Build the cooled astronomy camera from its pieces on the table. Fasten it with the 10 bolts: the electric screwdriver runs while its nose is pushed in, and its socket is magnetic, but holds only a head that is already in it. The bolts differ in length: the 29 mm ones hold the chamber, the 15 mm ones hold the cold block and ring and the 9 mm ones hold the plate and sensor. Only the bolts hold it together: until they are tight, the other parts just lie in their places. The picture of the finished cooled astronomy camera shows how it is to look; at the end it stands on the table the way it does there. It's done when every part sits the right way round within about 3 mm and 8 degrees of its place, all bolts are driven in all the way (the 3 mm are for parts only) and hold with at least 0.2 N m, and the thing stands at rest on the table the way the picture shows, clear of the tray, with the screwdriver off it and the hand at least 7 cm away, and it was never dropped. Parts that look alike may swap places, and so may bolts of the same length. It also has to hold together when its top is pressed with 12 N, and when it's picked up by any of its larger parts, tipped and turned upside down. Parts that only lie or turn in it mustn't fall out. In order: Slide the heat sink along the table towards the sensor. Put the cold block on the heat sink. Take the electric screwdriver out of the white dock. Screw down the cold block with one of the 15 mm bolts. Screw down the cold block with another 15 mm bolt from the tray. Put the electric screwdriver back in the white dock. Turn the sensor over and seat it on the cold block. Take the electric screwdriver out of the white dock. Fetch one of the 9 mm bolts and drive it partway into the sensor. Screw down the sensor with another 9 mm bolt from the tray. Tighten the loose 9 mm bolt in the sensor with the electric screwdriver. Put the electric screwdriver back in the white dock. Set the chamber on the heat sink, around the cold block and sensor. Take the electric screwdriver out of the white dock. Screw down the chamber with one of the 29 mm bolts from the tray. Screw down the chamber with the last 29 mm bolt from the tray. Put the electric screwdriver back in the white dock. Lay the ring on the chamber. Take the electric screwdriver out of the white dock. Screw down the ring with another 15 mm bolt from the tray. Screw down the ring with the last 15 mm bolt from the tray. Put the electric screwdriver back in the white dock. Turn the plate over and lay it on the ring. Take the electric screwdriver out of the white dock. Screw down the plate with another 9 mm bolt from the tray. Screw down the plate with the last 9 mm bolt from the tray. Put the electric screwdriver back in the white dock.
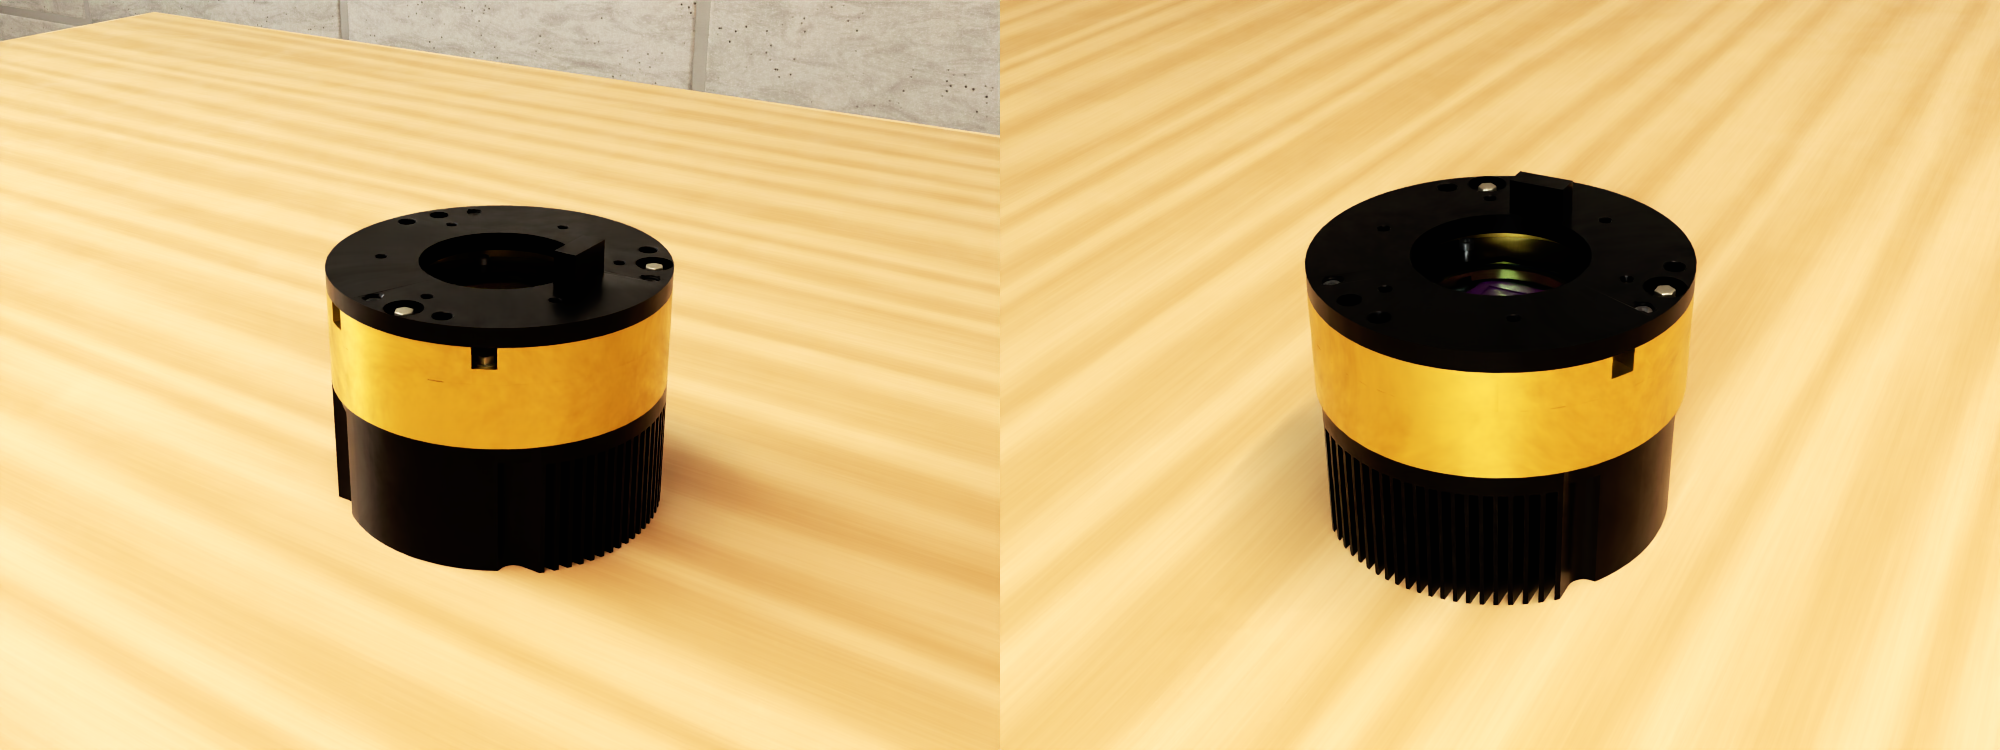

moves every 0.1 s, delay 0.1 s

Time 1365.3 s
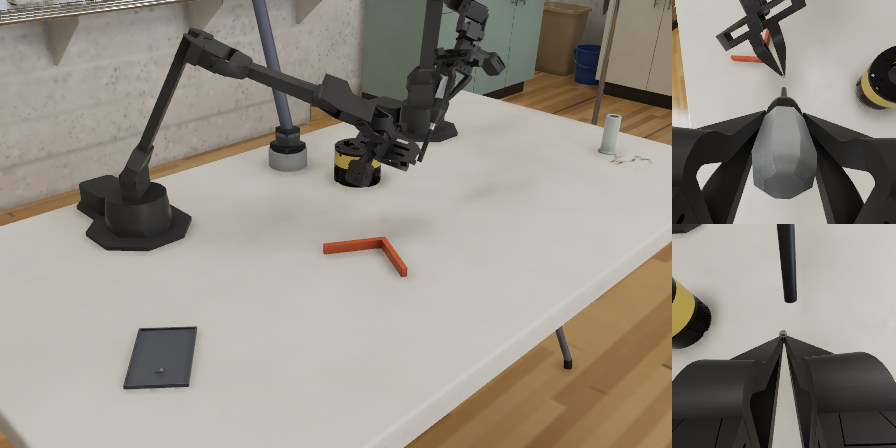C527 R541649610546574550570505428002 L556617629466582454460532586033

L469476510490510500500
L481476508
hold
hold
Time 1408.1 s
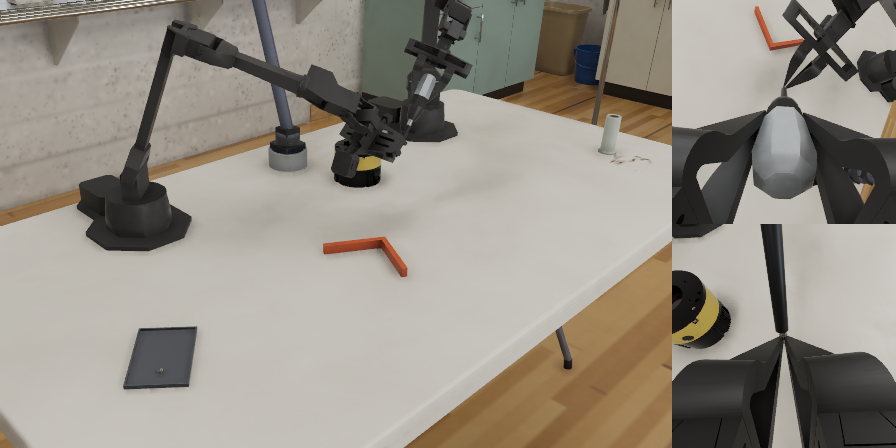C527 R534646616546574550569505428002 L547616632461580454408466518033

L498481502489513493500
R504475505 L498481501484524486500
L498481502480531482500
L498480502479534480500
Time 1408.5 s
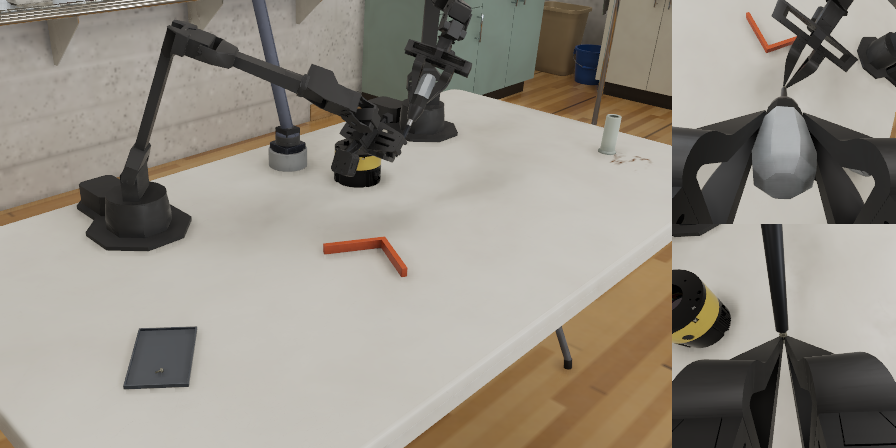C527 R534646616546574549569505428002 L547616632461580454409477535033

L498480502478535480500
L498480502478535480500
L498480502478535480500
R504475504 L498480502478534480500
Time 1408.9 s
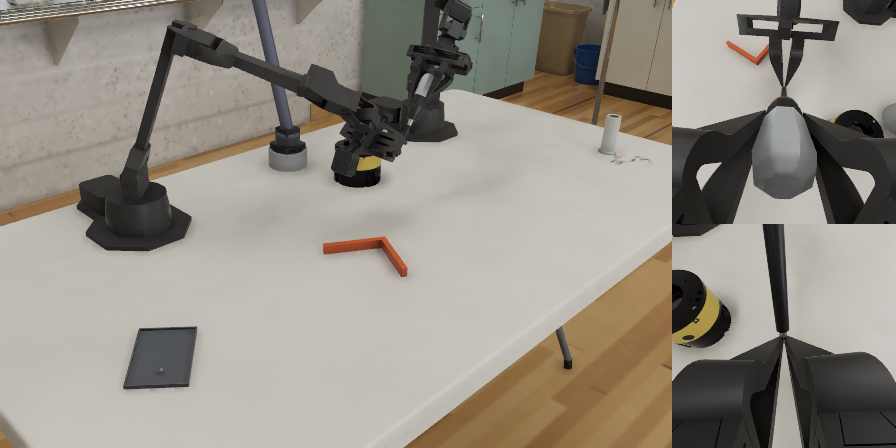C527 R534646616546574549569505428002 L547616632461580454429506570033

L498480502478534480500
L499480502480531482500
L499480502484522488500
hold
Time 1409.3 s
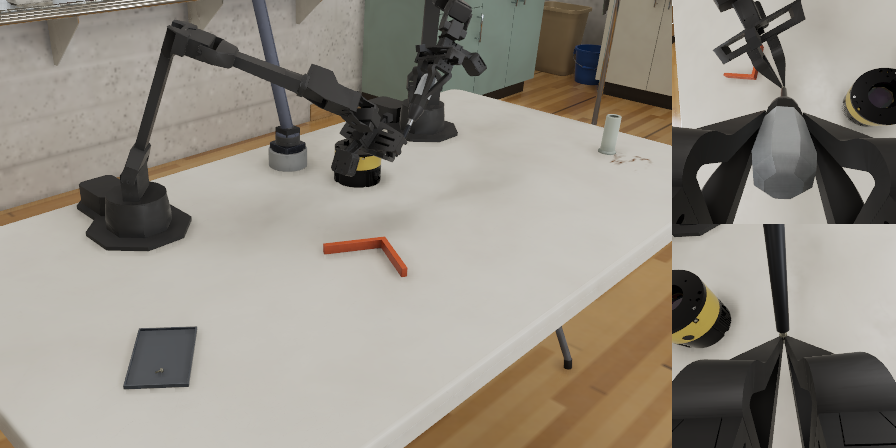C527 R534646616546574549569505428002 L547616632461580454463533587033

hold
L498480502495501500500
hold
hold
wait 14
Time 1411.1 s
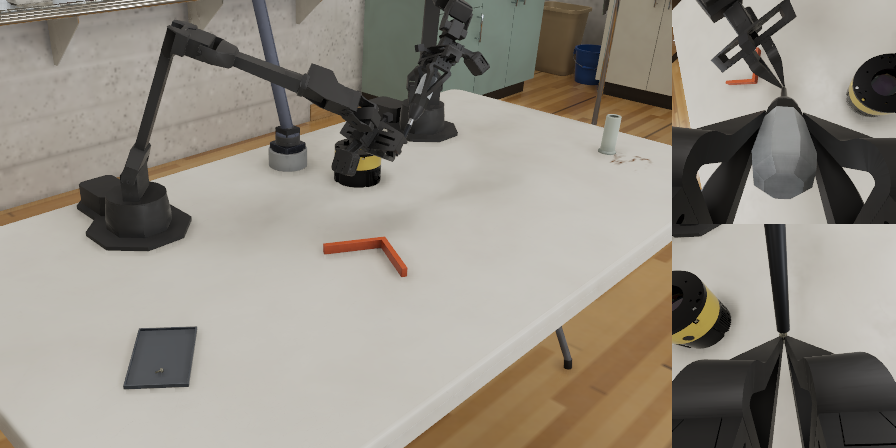C527 R534646616546574549570505428002 L548615632461580453470537588033

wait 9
R504478504
R505481504
R506483503 L497481502498496503500
L497481502503486509500
L497481502508476515500
L496482501511469519500
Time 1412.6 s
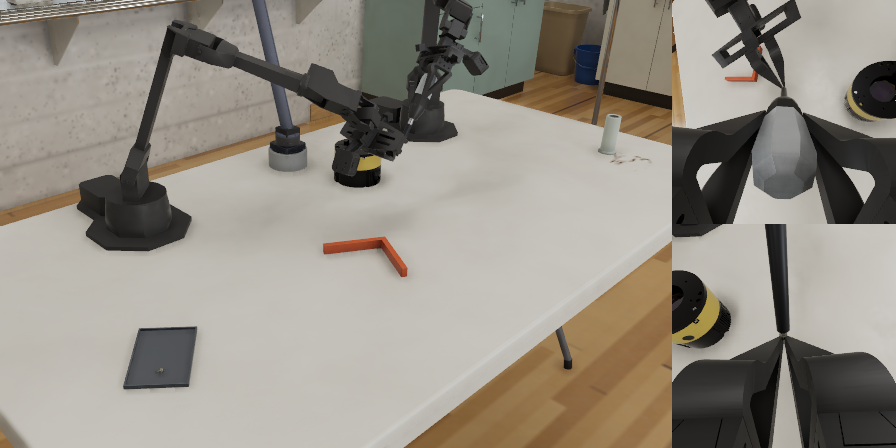C527 R534646616546574549570504429002 L548615632461580454461531587033

R506484503 L496482501512467521500
L496482501512466521500
L496482501512466521500
L495482501512466522500
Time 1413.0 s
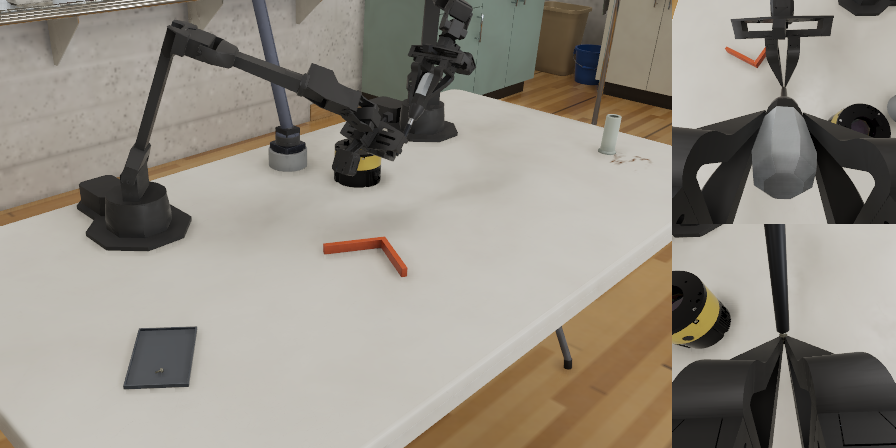C527 R534646616546574549570504429002 L548615632461580454427504568033

L496482501512466522500
L496483501513466522500
L496483501511470519500
L496483501506480513500
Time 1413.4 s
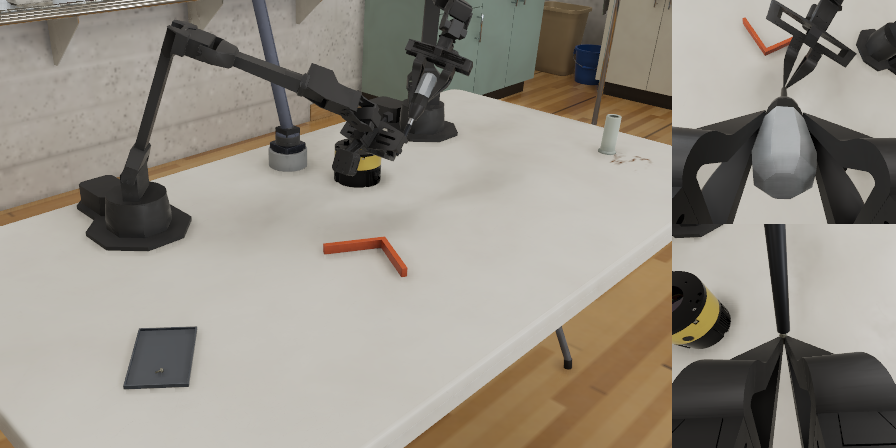C527 R534646616546573549570504429002 L548615632462580453409475532033

hold
hold
hold
hold
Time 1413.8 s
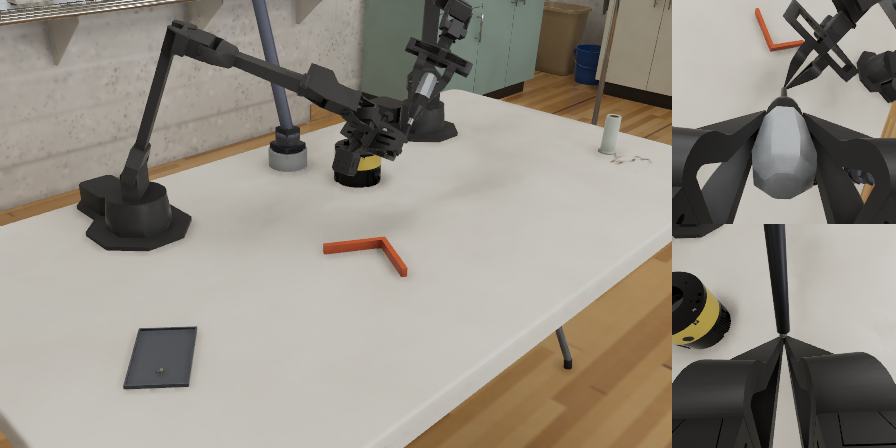C527 R534645616546573550570504428002 L548615632462580453408466518033

hold
hold
hold
hold
hold
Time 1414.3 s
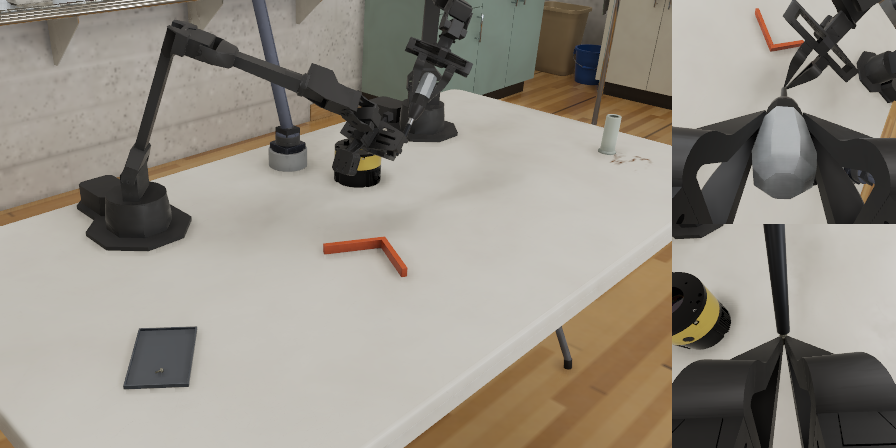C527 R534645616547573550570504428002 L547615632462580453408466518033

hold
hold
hold
hold
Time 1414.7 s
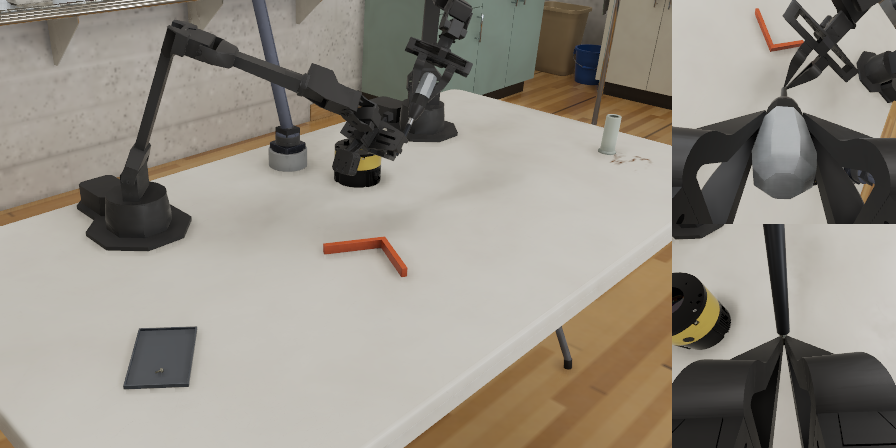C527 R534645616547573550570504428002 L547615632462580453408466518033

hold
hold
hold
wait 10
L496484501496500501500
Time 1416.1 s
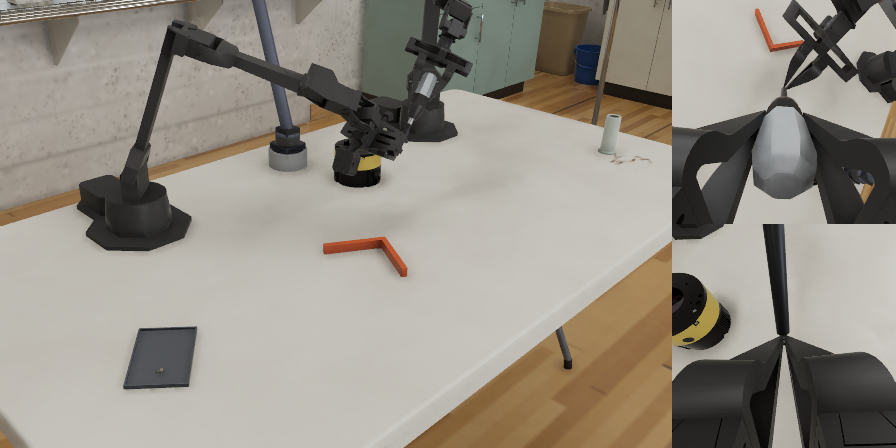C527 R534645616547573550570504428002 L547615632462580453408466518033

R504484503
R504480504
R503478504 L496484501495502499500
L496484501493507497500
L496484501491509495500
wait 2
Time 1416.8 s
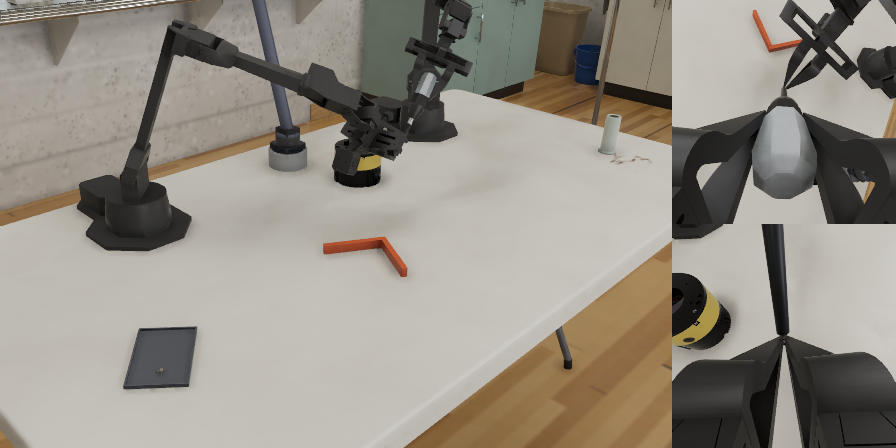C527 R534645616546574549569505428002 L547615632462580453408469524033

L496484501495502500500
hold
hold
hold
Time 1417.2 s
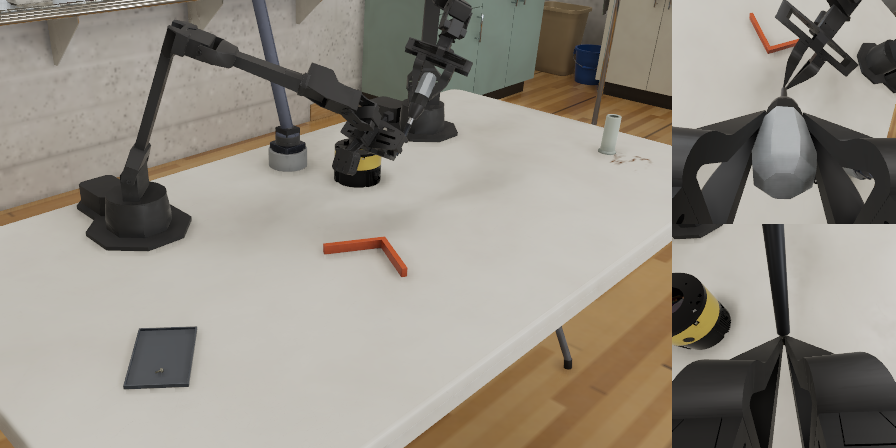C527 R534645616546574549569504428002 L547615632462580453408472527033

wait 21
R503476503
R503474501 L496484502496501500500
R503473500 L496484502492509495500
L497483502486520489500
L497483502482530483500
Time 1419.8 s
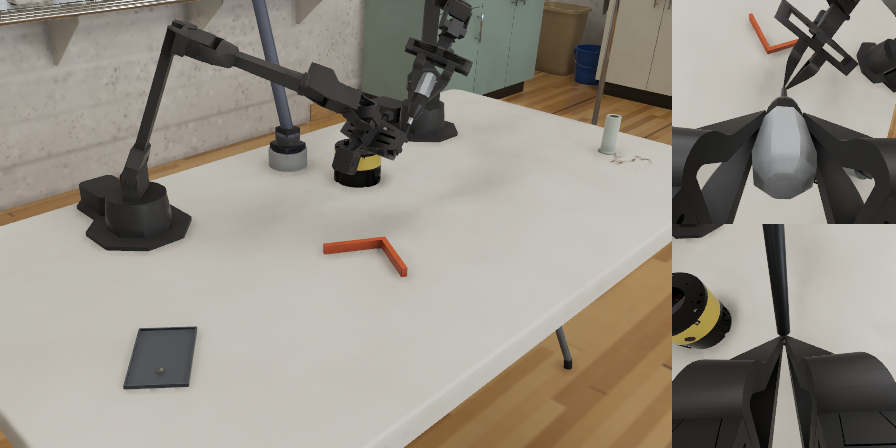C527 R534645616546574549570505428002 L547615632462580453408473529033

L497483502480534481500
L497483502479534480500
L497482502479535480500
L497482503479535480500
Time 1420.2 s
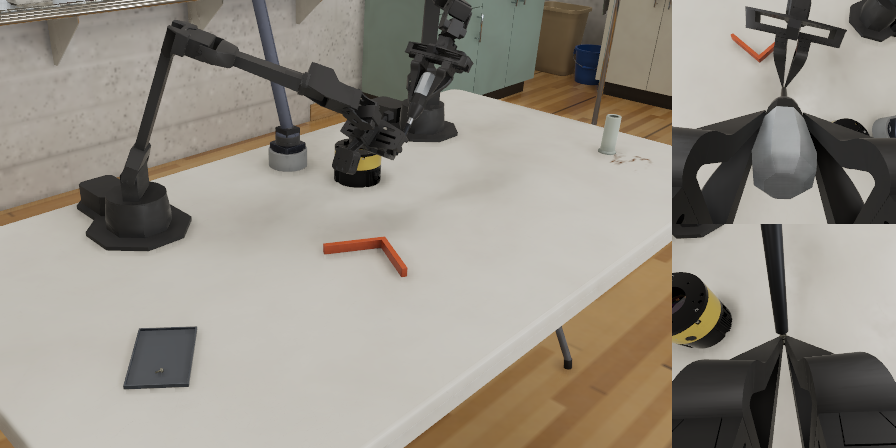C527 R534645616545574550570505429002 L547615632462580453421498562033

L498482503478535480500
L498482503478535480500
L499483503479534480500
L498483503483525485500
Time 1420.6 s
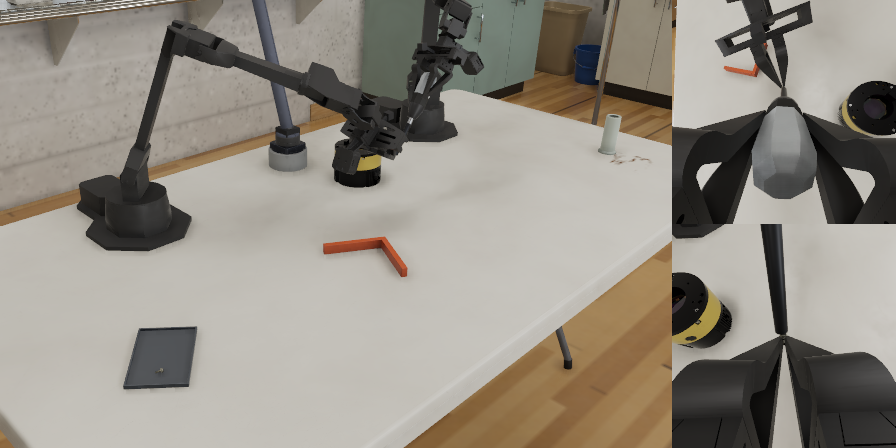C527 R534645616545574550570505429002 L547615632461580453455528585033

hold
L498483503493506497500
hold
hold
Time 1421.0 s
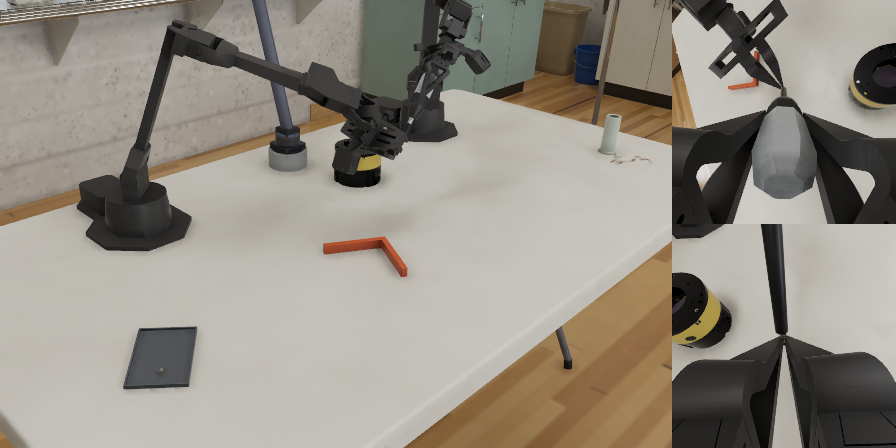C527 R534645616546574550570505429002 L547615632461580453478541588033

L498483503
hold
hold
hold
hold
hold
hold
R504475502
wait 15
R504476503
R505476505
R505477506 L498483503499494504500
L497483503504484511500
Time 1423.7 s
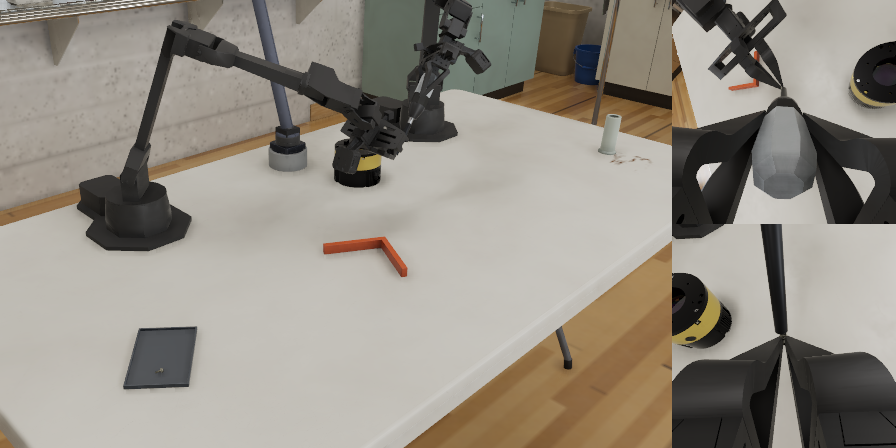C527 R534645616546574549570505428002 L547615632461579453479542588033

L497483502509474517500
L497483502512469520500
L497483502513466521500
L497483501513466522500
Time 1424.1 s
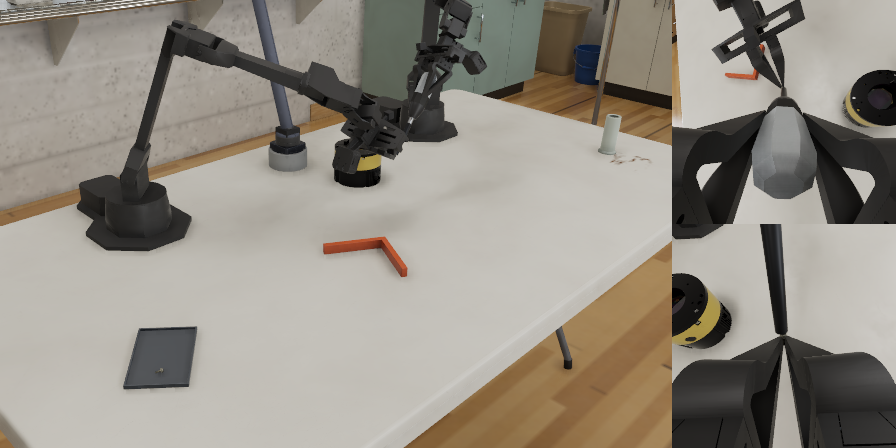C527 R534645616546574549570505428002 L547615632461579453454527584033

L497483501513466522500
L497484501513466521500
L497484501513466521500
L498484501513466521500
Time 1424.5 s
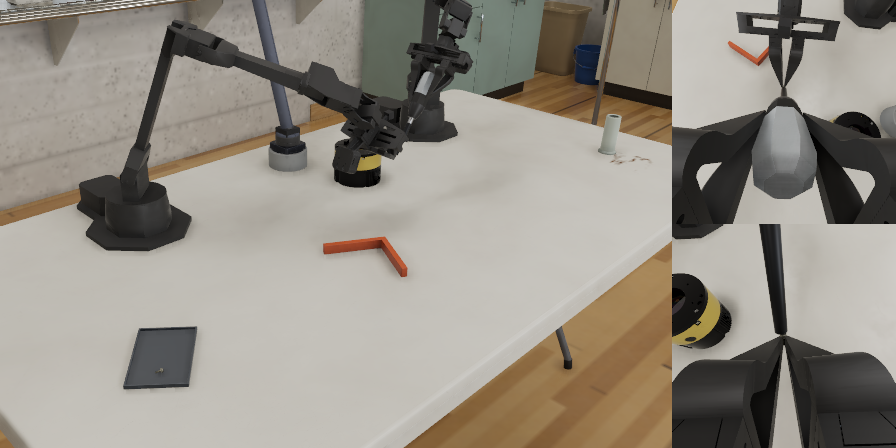C527 R534644616546574549570505428002 L547615632461579453421498561033

L497484501510472518500
L497484501505482512500
hold
hold
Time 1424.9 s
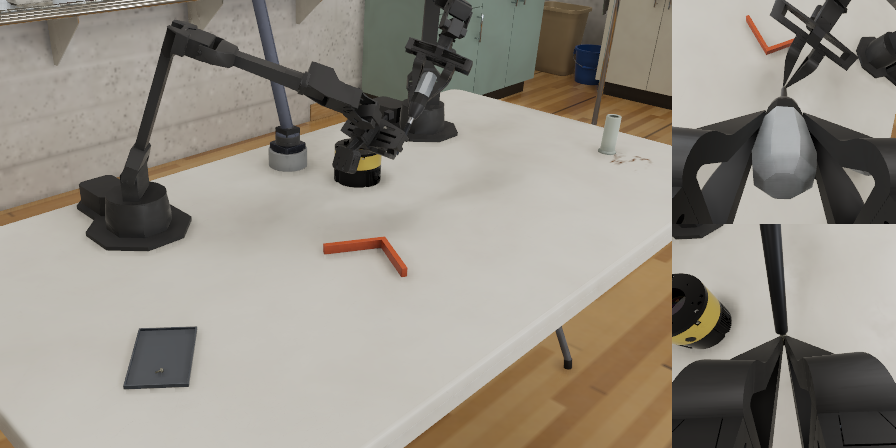C527 R534644616546574549570505428002 L547615632462580453408473530033

hold
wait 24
R504478506
R504478507 L497485501496501500500
L497485501491510495500
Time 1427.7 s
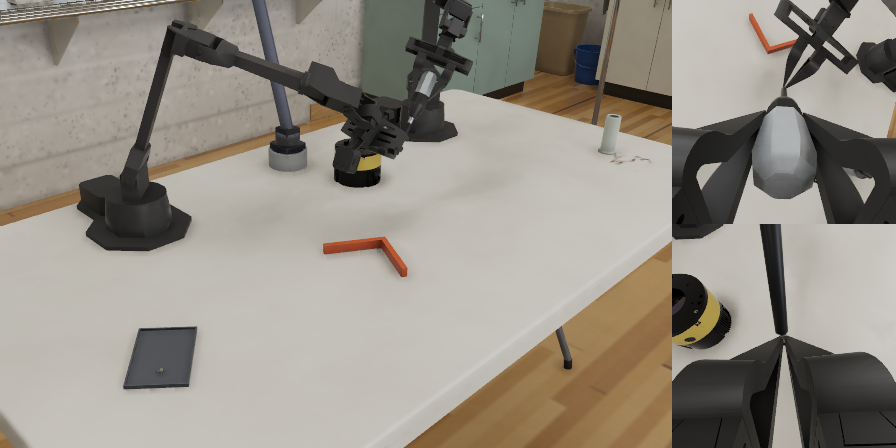C527 R534644616546574549570505428002 L547615632462579453408472527033

L497485502486521488500
L496485502481530483500
L496485502480533481500
L496484502479534480500
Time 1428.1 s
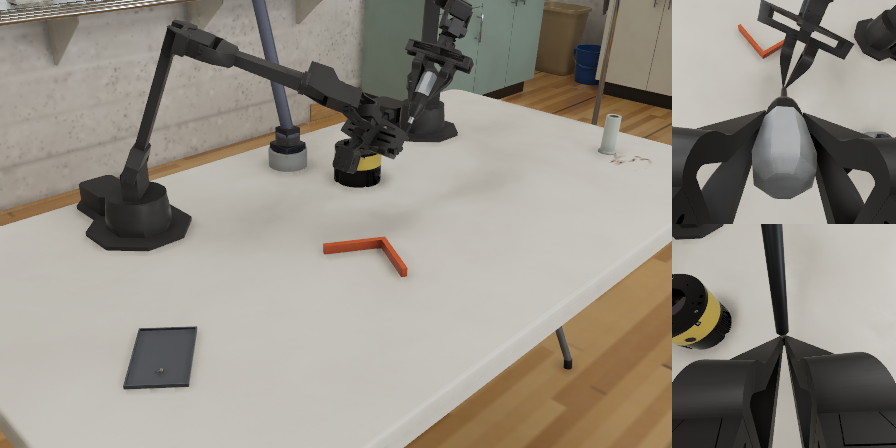C527 R534644616546574549570505428002 L548615632462579453414488550033

L497484503479535480500
L497484503479535480500
L498484503479535480500
L498484503479534480500
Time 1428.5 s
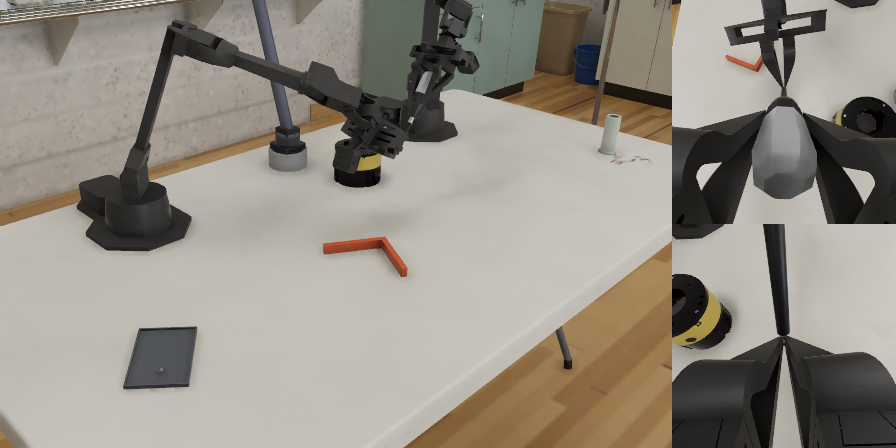C527 R534644616546574549570505428002 L548615632461579453441518579033

L498485502480533480500
L497485502484525486500
L497485502489514492500
hold
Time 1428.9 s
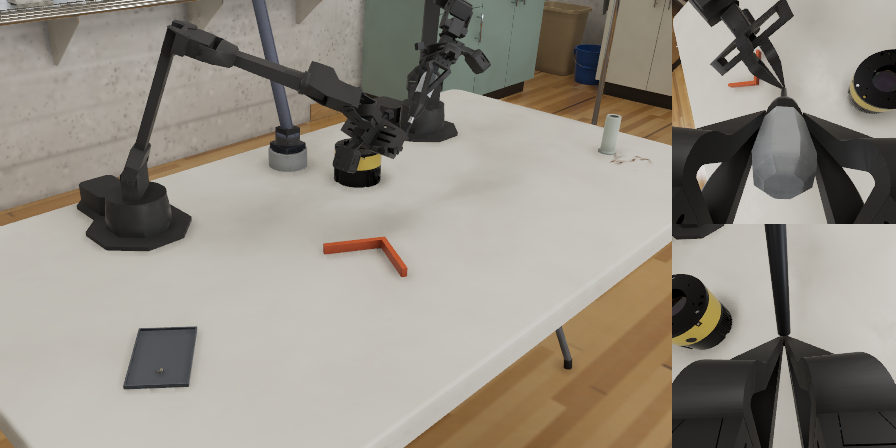C527 R534644616546574549570505429002 L548614632461579453476541588033

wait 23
R504478504 L497485502
R503479502
R502479501 L497485502497500501500
L497485502499496503500
L497485503500492506500
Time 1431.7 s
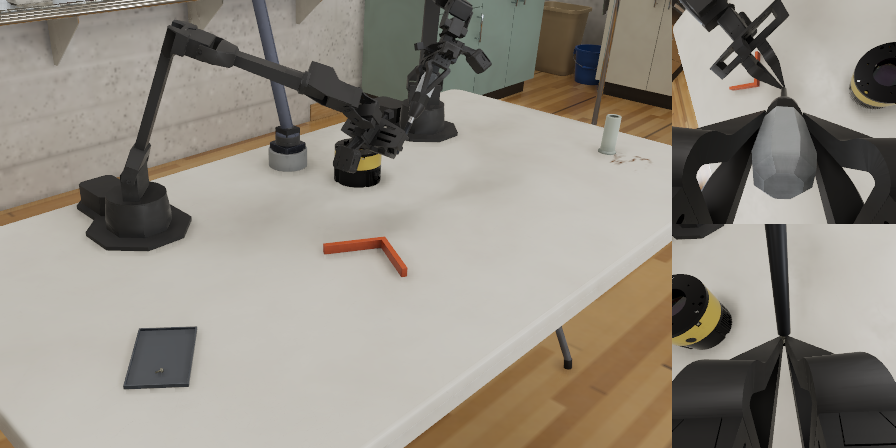C527 R534644616546574549570504429002 L548614632461579453479542588033

L498485503500493505500
hold
hold
R501479501
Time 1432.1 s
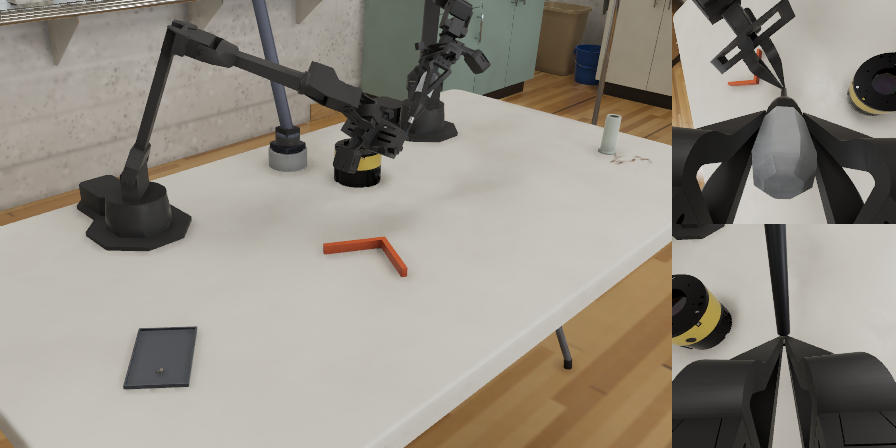C527 R534644616546574550570504429002 L548614632461579453471538588033

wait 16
L498485502
hold
hold
hold
hold
hold
hold
R500478499
R499477498
hold
hold
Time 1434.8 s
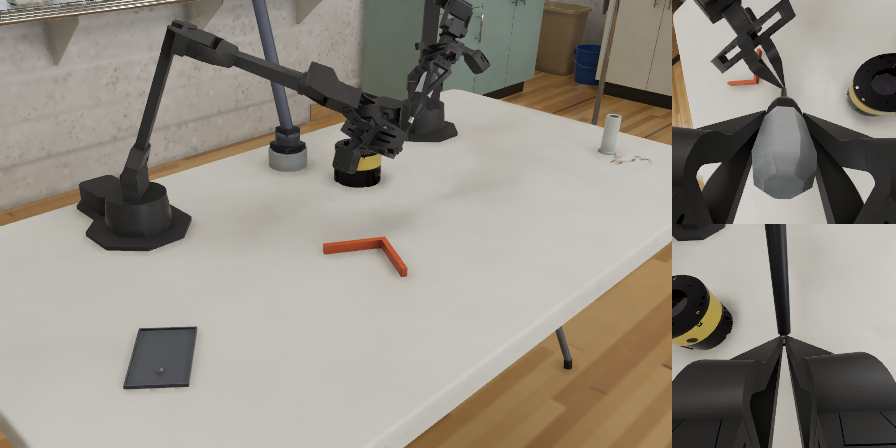C527 R534644616546573550570505429002 L548615632461579453471538588033

hold
hold
hold
hold
hold
hold
hold
hold
hold
hold
hold
hold
hold
hold
hold
R500477499
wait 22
R500479500
R501483501
R501486502
R501486502
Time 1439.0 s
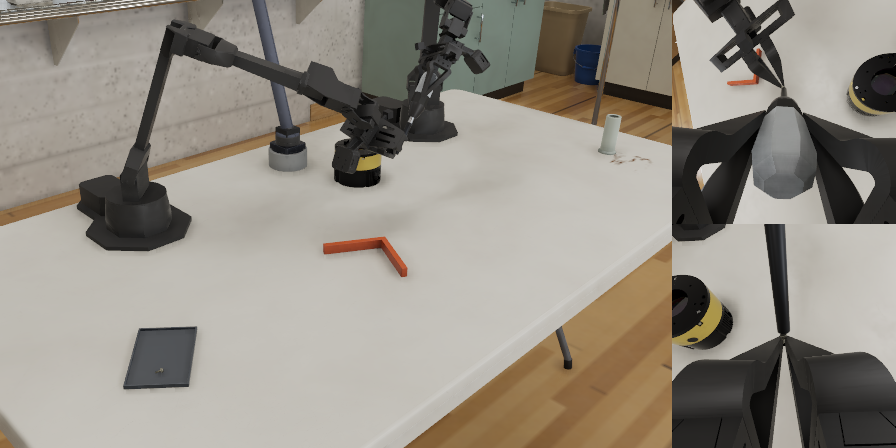C527 R534644616546573550570505429002 L548615632461579453471538588033

hold
hold
hold
hold
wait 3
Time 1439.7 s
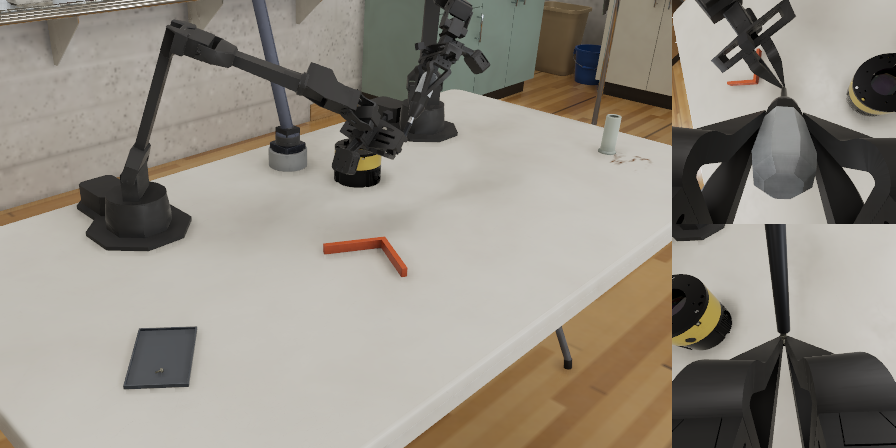C527 R534645616547573550570504428002 L548615632461579453471538588033

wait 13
R502482502
R503480504
R504479504
R504478504
L498485502500492505500
L497485501505482512500
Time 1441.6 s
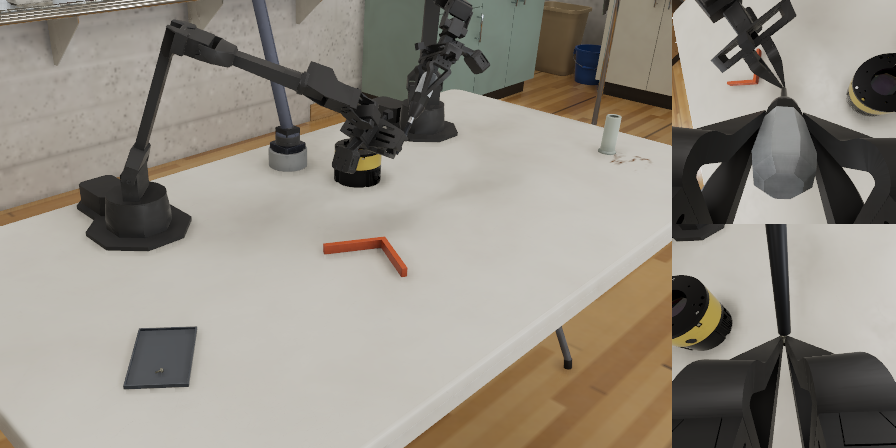C527 R534644616547573550569504428002 L548615632461579453471538588033

R503480503 L497485501510473517500
L497485501512468520500
L497485501513466521500
L496485500513466522500
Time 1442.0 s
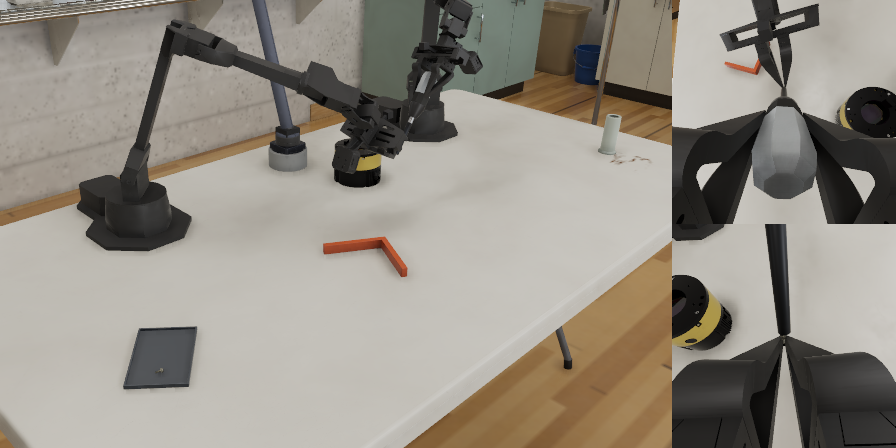C527 R534644616547573549569504428002 L548615632461579453440517578033

L496485500513466522500
L496485500513466522500
L496485500513466522500
L496485500513466522500
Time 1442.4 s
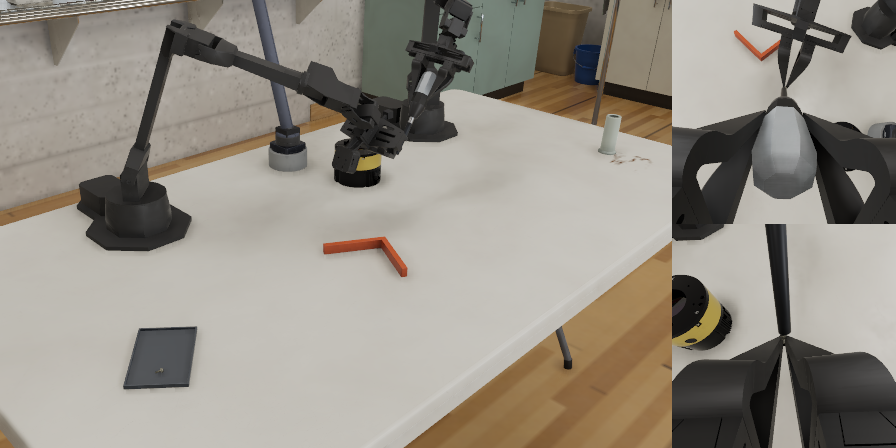C527 R534644616547573549569504428002 L548615632462579453414487549033

L496485500510473518500
L496485500505483511500
hold
hold
